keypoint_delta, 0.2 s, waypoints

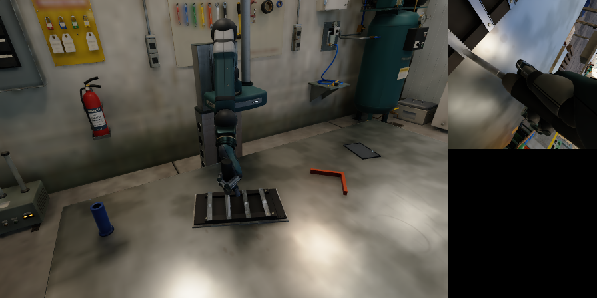R -47 438 567, -62 49 -61, 78 33 -53, 0, tips 66 96 78, 21 35 77, 5 33 71. Base. Camera 600, -2 47 88, 100 5 0

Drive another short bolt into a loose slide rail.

R501501499501500501501500501t499500502i500501494m500502495 B500500500
